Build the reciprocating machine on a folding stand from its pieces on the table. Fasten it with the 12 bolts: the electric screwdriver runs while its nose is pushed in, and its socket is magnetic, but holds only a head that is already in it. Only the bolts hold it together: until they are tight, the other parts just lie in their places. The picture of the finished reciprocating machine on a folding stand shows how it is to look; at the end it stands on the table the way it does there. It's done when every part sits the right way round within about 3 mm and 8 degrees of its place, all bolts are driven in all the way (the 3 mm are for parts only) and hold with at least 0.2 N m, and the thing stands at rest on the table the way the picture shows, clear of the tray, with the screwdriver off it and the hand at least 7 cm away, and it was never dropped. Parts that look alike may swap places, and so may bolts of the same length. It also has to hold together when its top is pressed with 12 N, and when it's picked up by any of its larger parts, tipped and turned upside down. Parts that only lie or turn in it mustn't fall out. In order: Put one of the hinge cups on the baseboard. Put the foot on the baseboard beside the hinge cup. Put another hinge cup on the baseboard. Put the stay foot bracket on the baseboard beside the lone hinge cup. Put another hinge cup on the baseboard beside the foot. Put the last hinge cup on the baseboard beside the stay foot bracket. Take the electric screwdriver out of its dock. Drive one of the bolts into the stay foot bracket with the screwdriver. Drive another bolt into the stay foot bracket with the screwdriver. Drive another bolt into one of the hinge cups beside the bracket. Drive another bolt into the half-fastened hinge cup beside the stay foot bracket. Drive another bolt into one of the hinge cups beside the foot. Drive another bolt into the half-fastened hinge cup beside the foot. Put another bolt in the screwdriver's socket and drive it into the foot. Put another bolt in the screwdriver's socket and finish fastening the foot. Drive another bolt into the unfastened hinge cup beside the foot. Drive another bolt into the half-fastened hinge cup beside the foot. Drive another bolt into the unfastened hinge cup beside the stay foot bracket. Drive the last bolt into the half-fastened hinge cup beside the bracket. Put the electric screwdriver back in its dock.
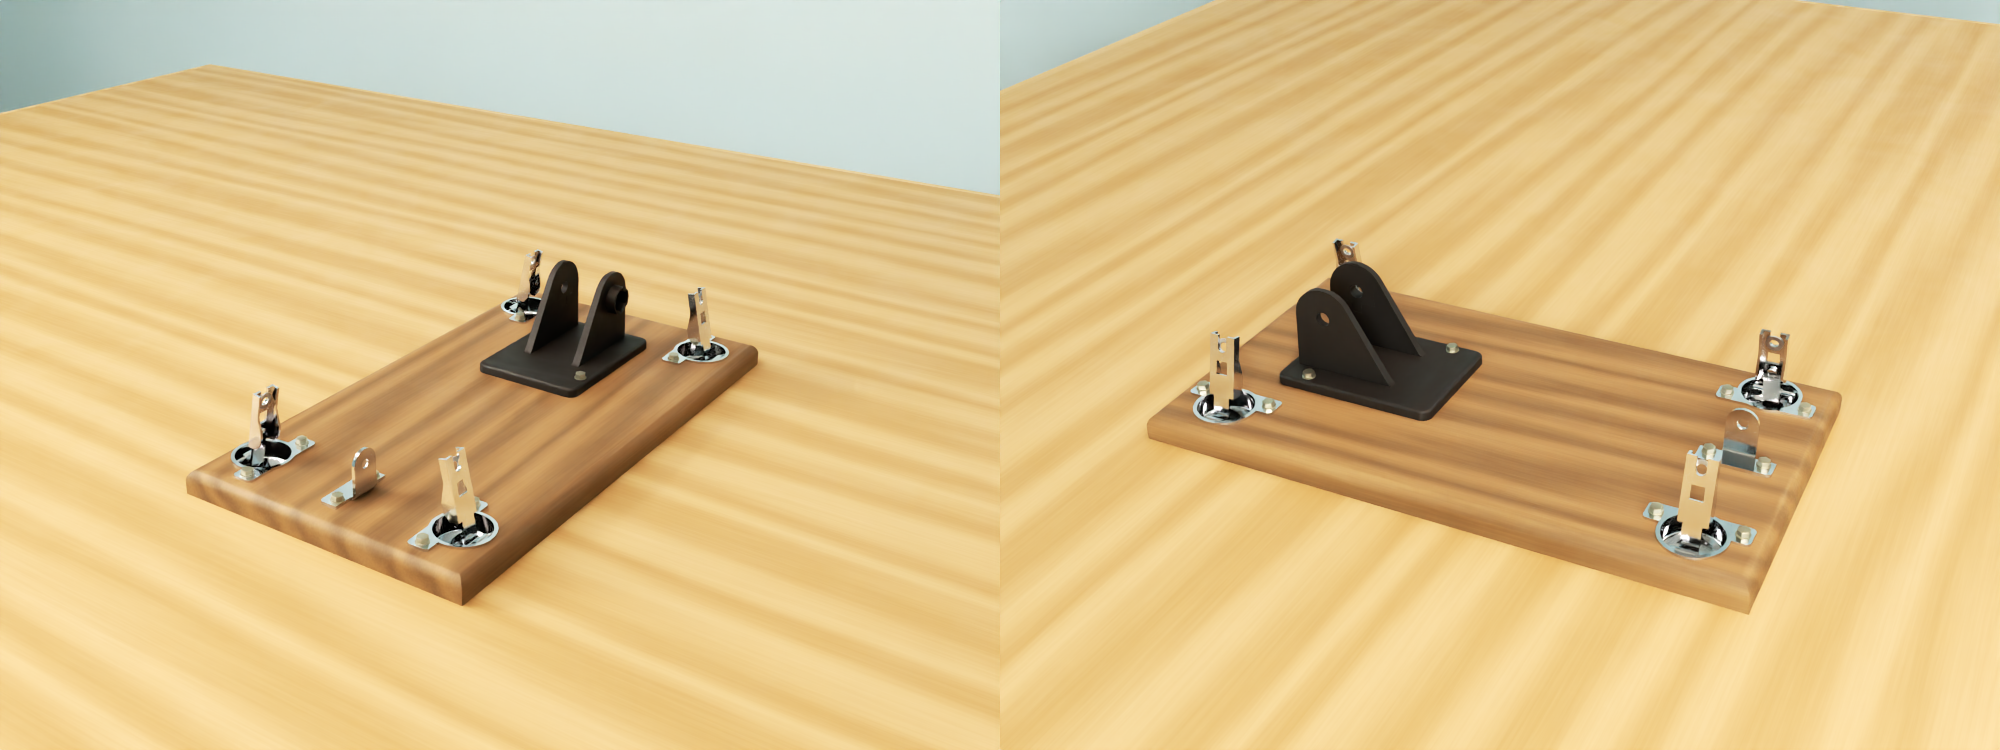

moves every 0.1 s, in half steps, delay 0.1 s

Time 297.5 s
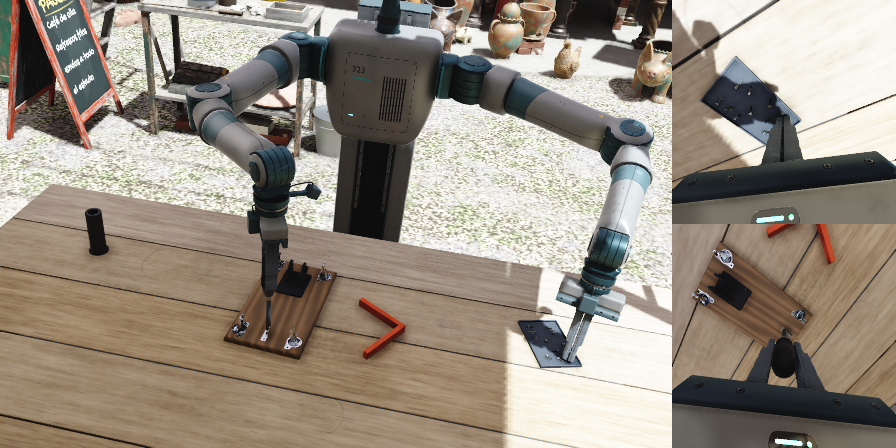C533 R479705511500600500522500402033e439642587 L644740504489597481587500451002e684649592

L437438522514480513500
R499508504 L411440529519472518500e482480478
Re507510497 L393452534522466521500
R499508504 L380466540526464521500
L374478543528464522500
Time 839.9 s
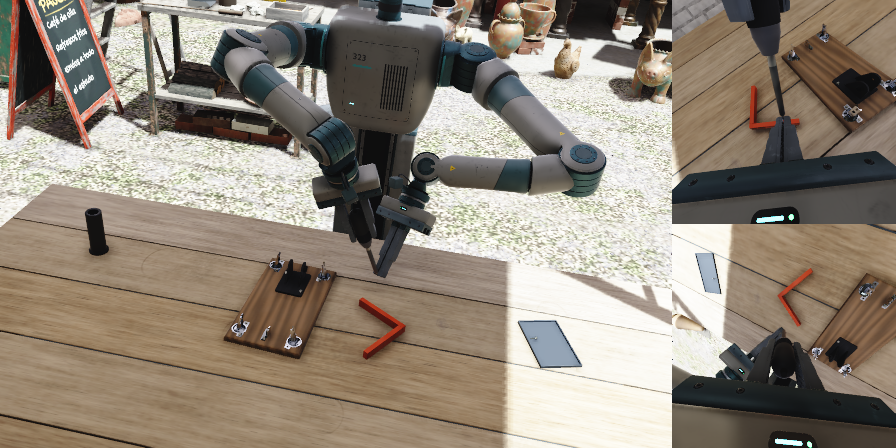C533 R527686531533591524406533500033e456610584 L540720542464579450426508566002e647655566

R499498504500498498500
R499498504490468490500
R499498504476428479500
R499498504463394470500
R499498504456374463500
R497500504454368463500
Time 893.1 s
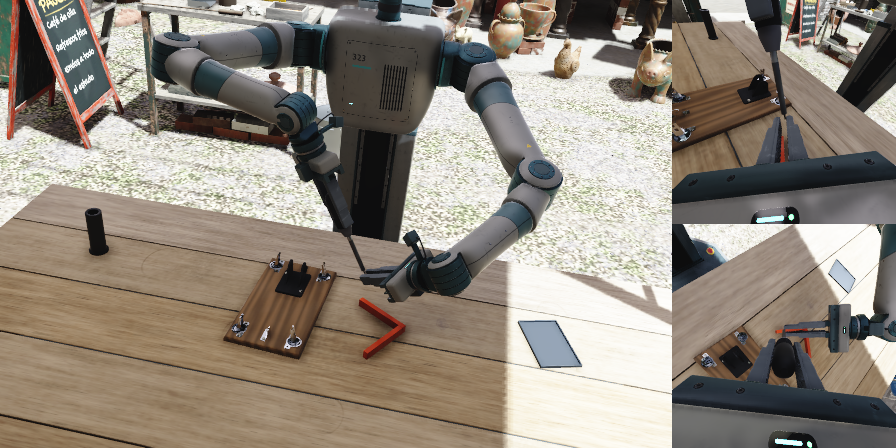C533 R517688545544590492545471416033e419619601 L532721541449556565565477572011e622663560

L502498500
L504498499
R498494500 L516490493496498497500
R493488497 L531480488493500495500
R483482484503504505500 L555466488486500489500e545454499
R472478466506510509500 L582454496479500482500
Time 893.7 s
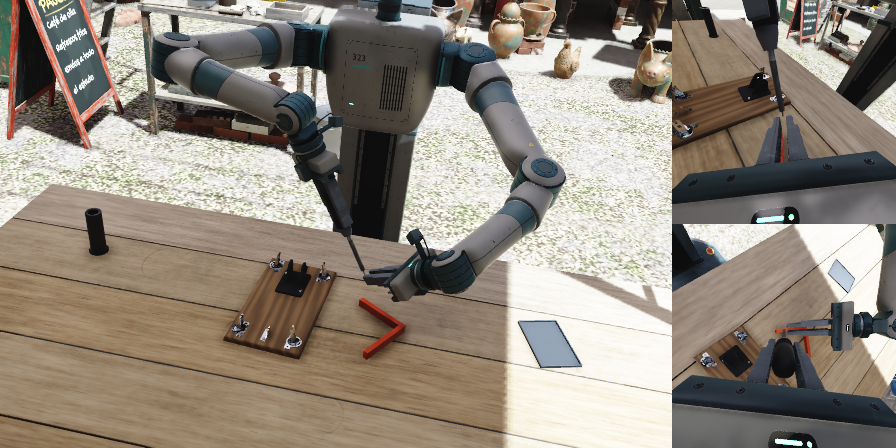C533 R516687544543590492545471416033e419619601 L536719539450560563565478573011e625661560

R461480441509516516500e539474477 L607452505470500476500
R451482419512522523500 L626460512465500471500
R444488401513526527500 L635474518461500470500
R439492394513528529500 L639488519461500468500
R438496390511530529500 L623496518467500473500
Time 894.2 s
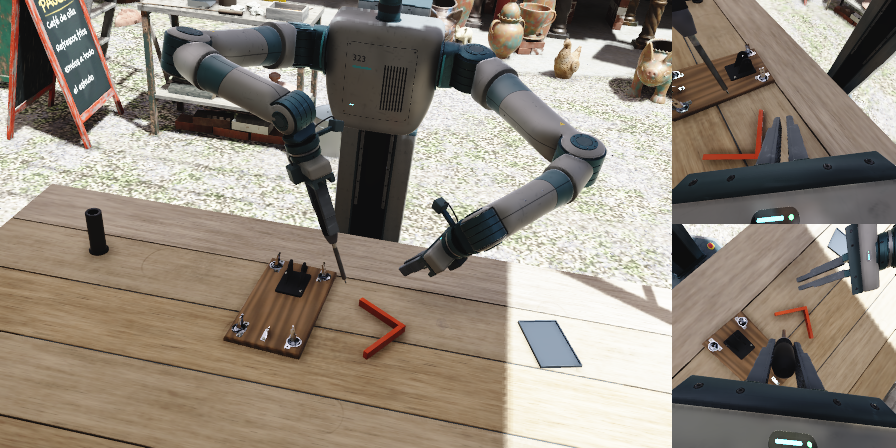C533 R507684529529596496536485408033e429614595 L560713541463580546561484578011e649646565

R436498392511530529500 L597502515476500479500
R436506392510530531500 L563502510484500487500
R436512392508530530500 Le515484509
R442524401507528528500 L513500505497502495500
R451536419503524525500
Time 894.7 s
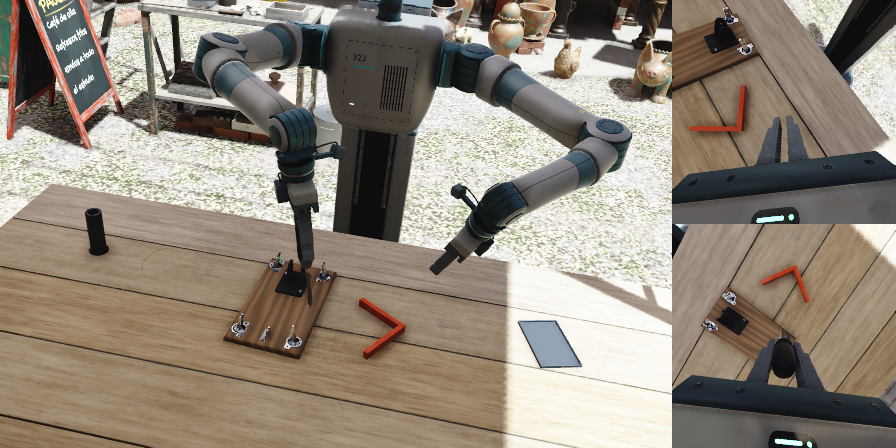C533 R495686507510599500519498402033e450614585 L573713542470589536559487580011e659641571

R464552446502518519500 L499500504
R477564471
R487562491
R493554503499502504500
R499536506
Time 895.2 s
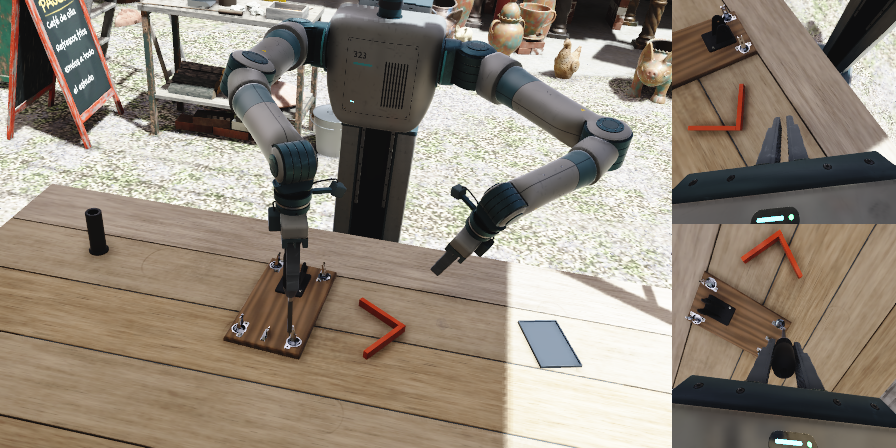C533 R490698500502600501511501401033e461622581 L573713542471589536560487579011e658640570

hold
hold
R499500506
hold
hold
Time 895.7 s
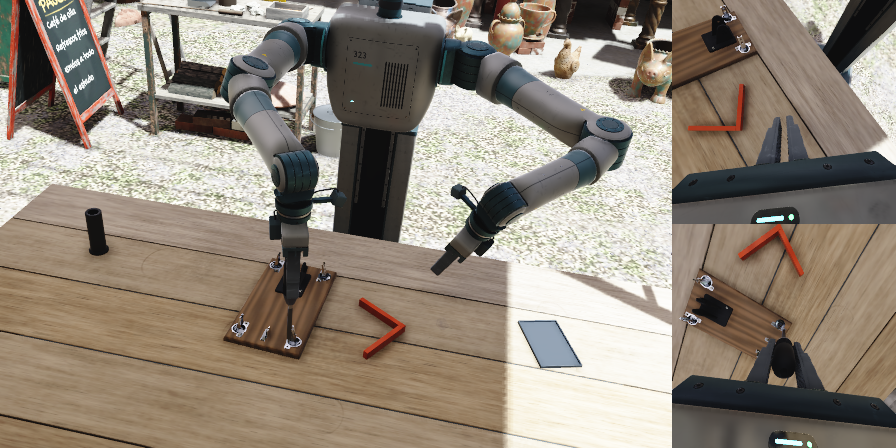C533 R490700500501600501511501401033e461623580 L573713542471589536560487579011e658640570

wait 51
R497498504
R498502502498500500500
R498508502
R498510502
R497510504
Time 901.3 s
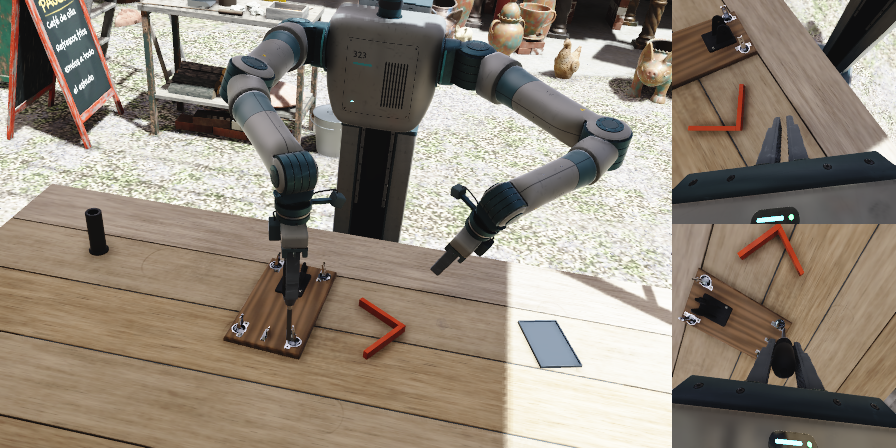C533 R490701500502600500511500401033e460624581 L573713542471589536560487579011e658640570

R497506504
R497506504
R497504504
R497504504
hold
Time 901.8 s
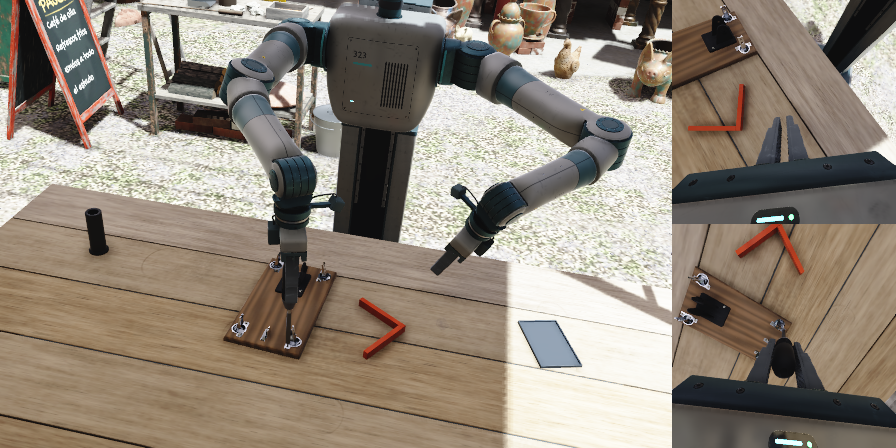C533 R490703500502600500511500401033e460625580 L573713542471589536560487579011e658640570

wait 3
R499502504
hold
hold
R499498506
R501494506
R498496508
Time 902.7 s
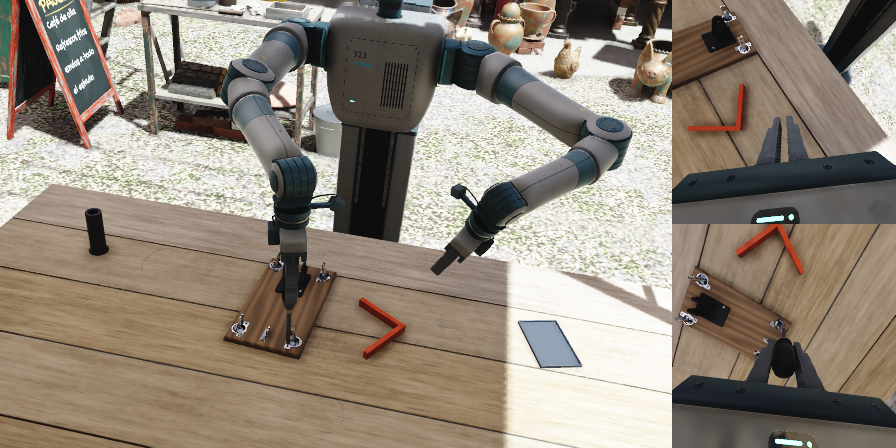C533 R490703500502600500511500401033e460625580 L573713542471589536560487579011e658640570

R497498507
R495498505500500500500
R495498503
R498496502
R500496500
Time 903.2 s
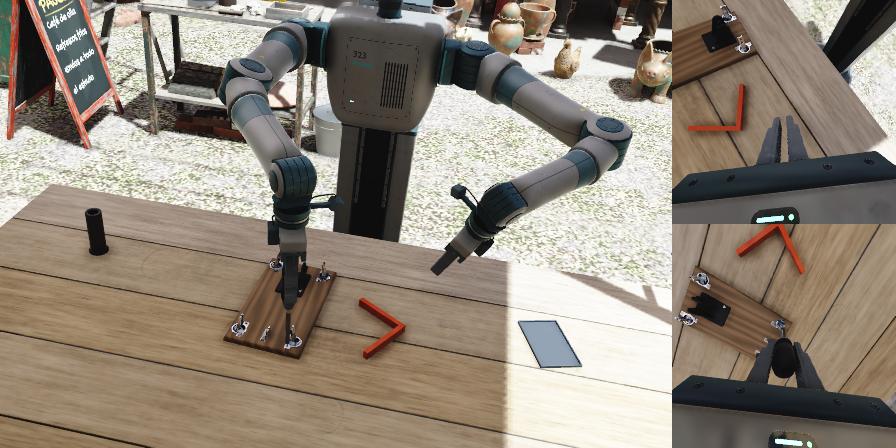C533 R490704500501600500511500401033e460625581 L573713542471589536560487579011e658640570

R502496500
R504496503
R503496505
R501496506
R498496508
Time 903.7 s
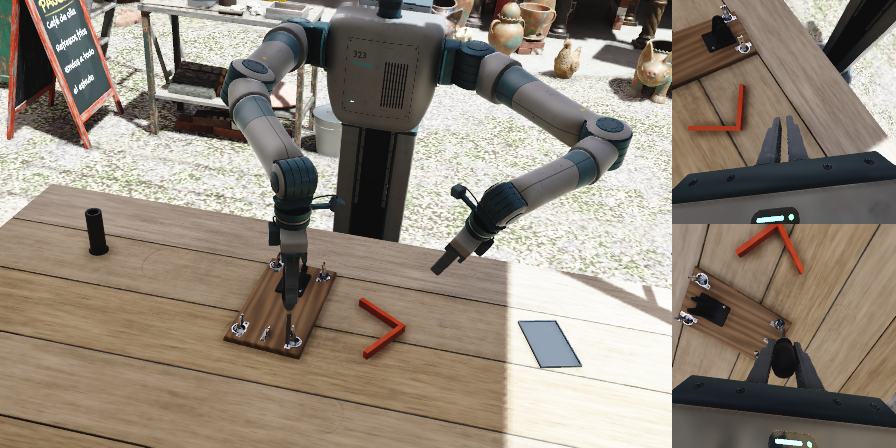C533 R490704500501600500511500401033e461625580 L573713542471589536560487579011e658640570

R497496507
R495496505
R496496501
R496498501
R500500502
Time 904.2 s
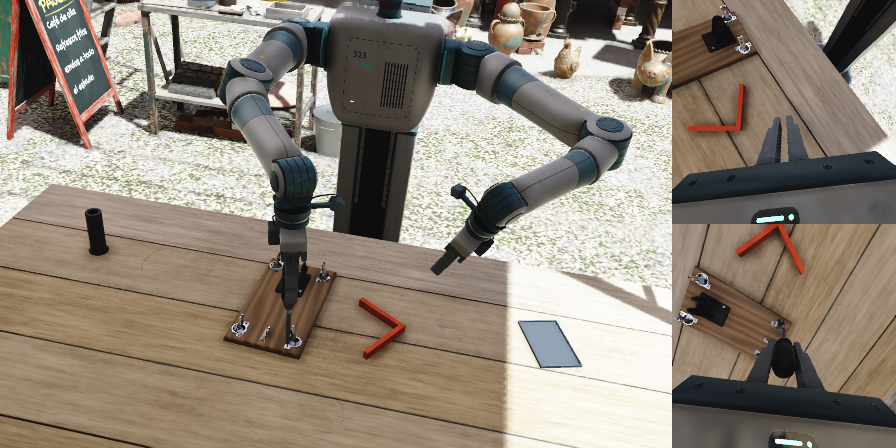C533 R490704500501600500511500401033e460625580 L573713542471589536560487579011e658640570

R499500504
hold
hold
hold
hold
hold
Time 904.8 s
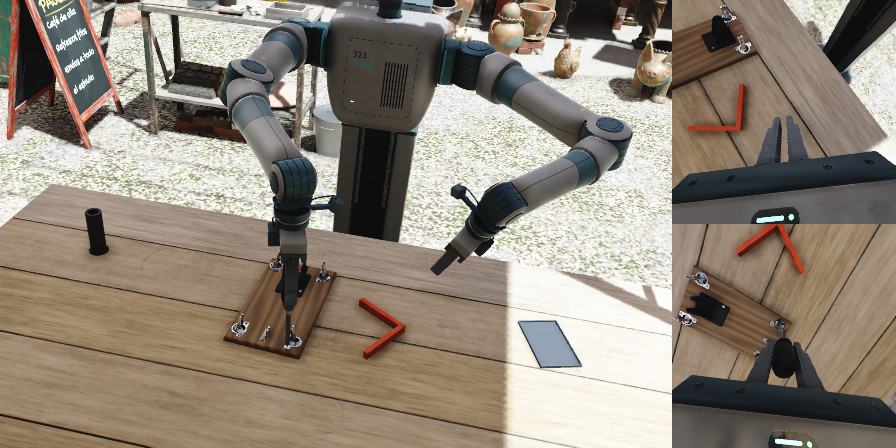C533 R490704500501600500511500401033e460625580 L573713542471589536560487579011e658640570

R499496504
R499498504
R502500502
R502504502
R501504504
R499502506
hold
R495498505
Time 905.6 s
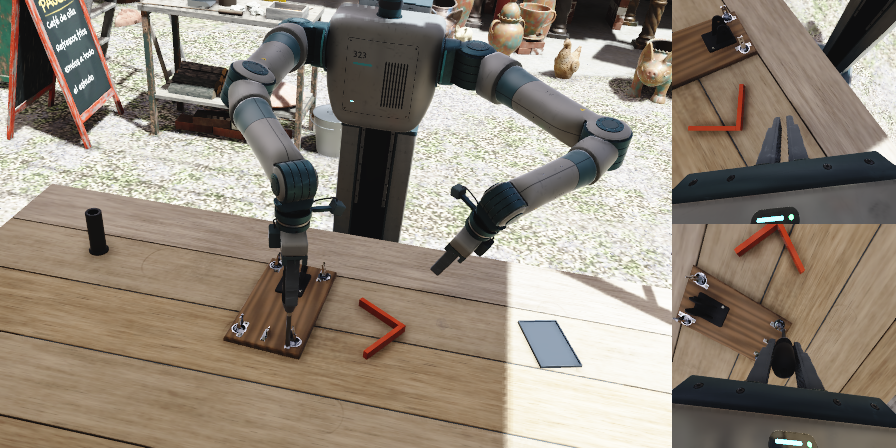C533 R490705500501600500511500401033e460626580 L573713542471589536560487579011e658640570

R496498501
R498498500
R500498500
R504498503
R501498504
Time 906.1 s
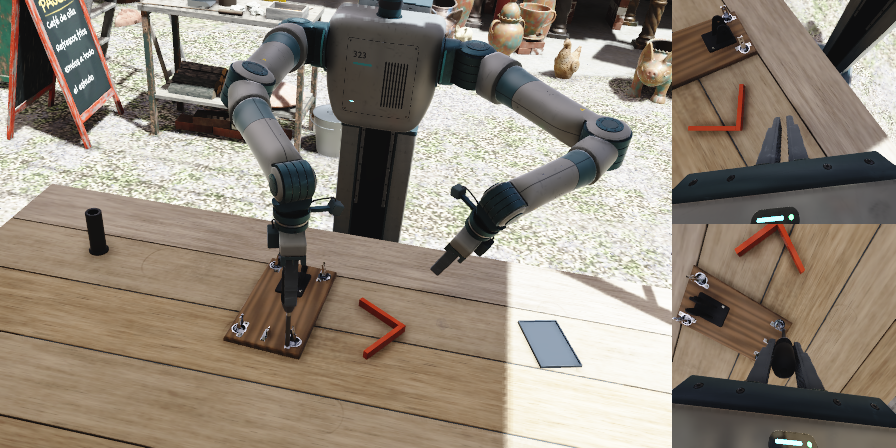C533 R490705500501600501511501401033e461626580 L573713542471589536560487579011e658640570

hold
hold
hold
hold
hold
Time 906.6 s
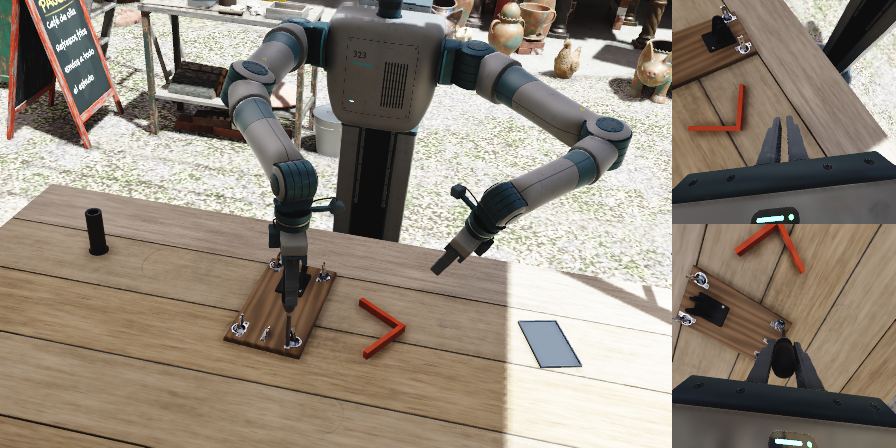C533 R490705500501600500511500401033e461626580 L573713542471589536560487579011e658640570

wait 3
R499500504
R499504504
R497508504
R497510504
R497510504
hold
R499510504
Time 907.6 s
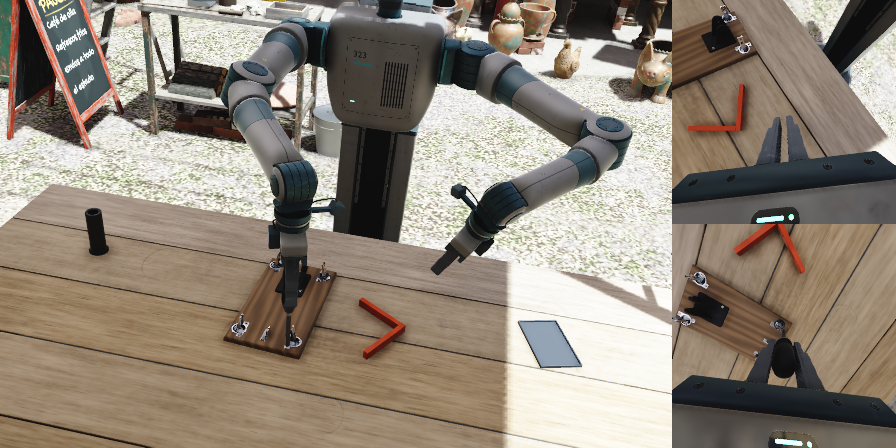C533 R490706500501600500511500401033e461626580 L573713542471589536560487579011e658640570

hold
hold
hold
R500508502
R500510502
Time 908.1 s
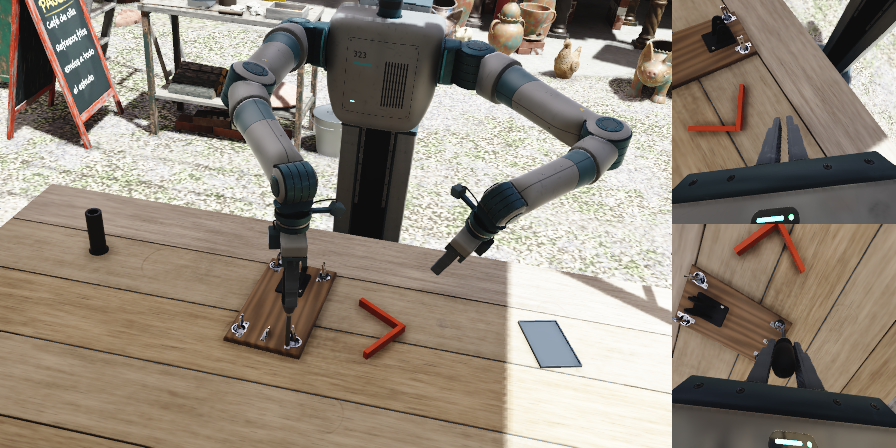C533 R490706500501600500511500401033e461627580 L573713542471589536560487579011e658640570

hold
hold
hold
hold
R497508504
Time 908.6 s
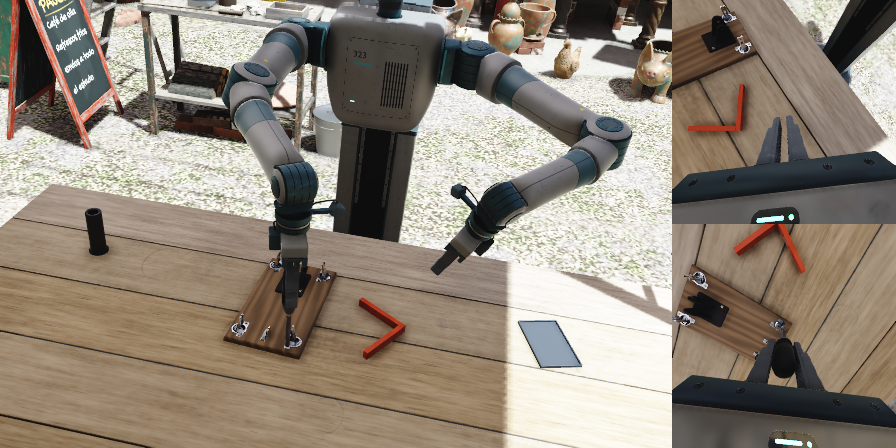C533 R490706500501600500511500401033e462627580 L573713542471589536560487579011e658640570

hold
R497508504
hold
hold
R499510504
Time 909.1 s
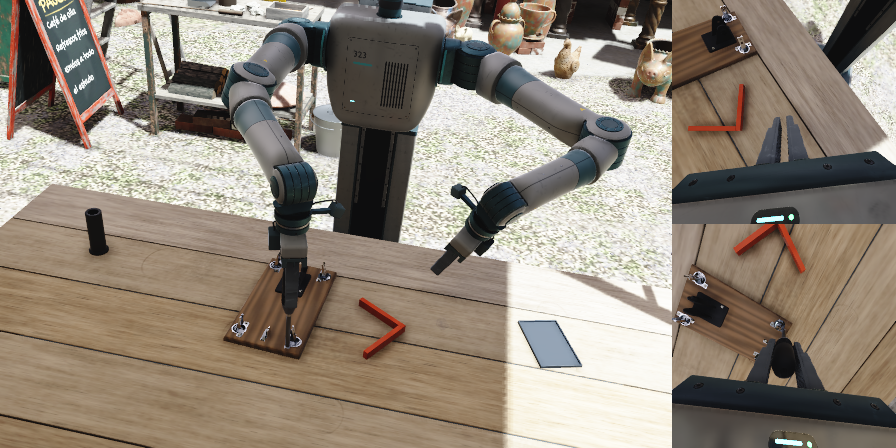C533 R490706500501600500511500401033e461627580 L573713542471589536560487579011e658640570

hold
hold
hold
hold
R500508502
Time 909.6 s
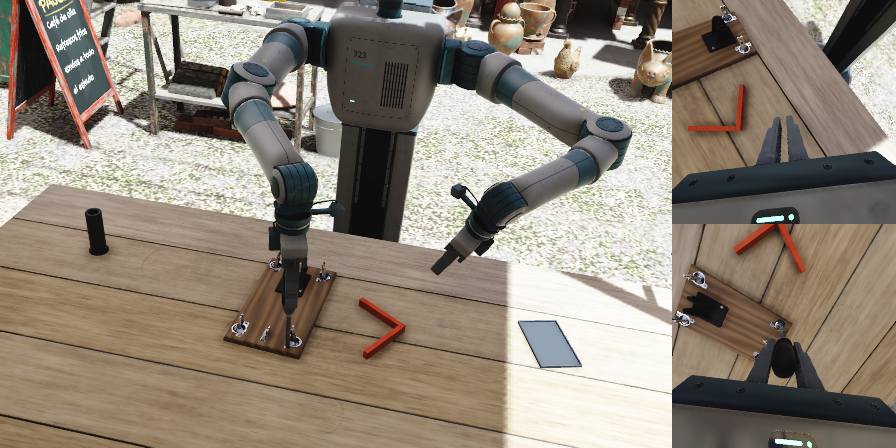C533 R490707500501600500511500401033e461627580 L573713542471589536560487579011e658640570

hold
R500510502
hold
hold
hold
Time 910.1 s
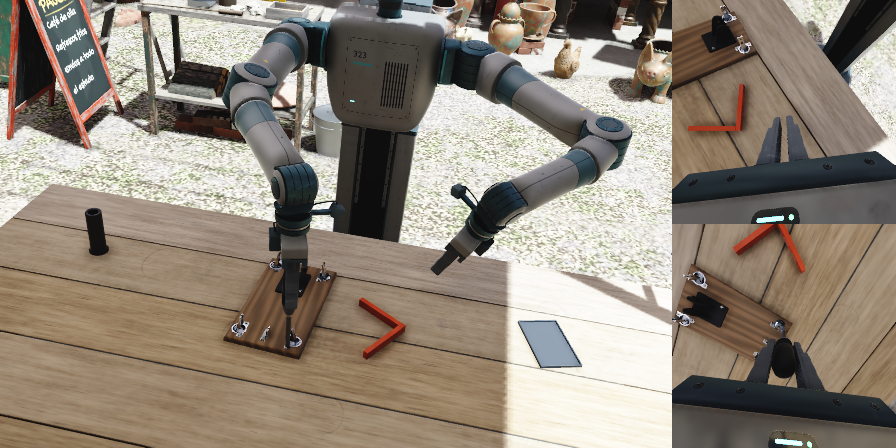C533 R490707500501600500511500401033e462627580 L573713542471589536560487579011e658640570

hold
hold
hold
hold
hold
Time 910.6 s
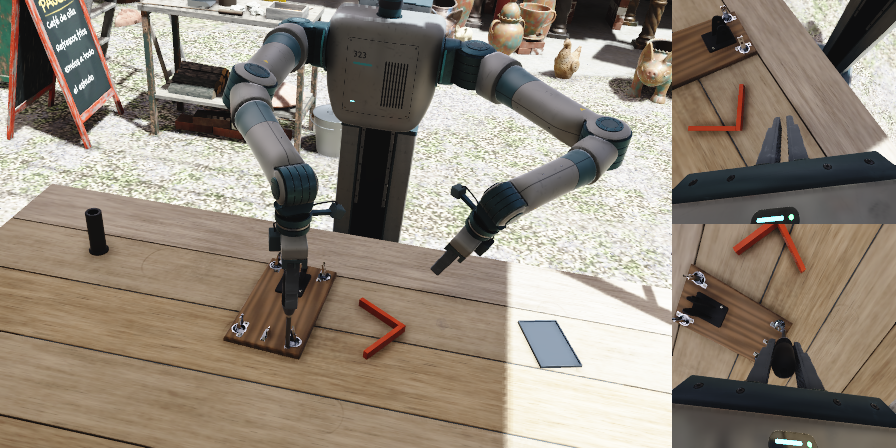C533 R490707500501600500511500401033e462627580 L573713542471589536560487579011e658640570

hold
hold
hold
hold
hold
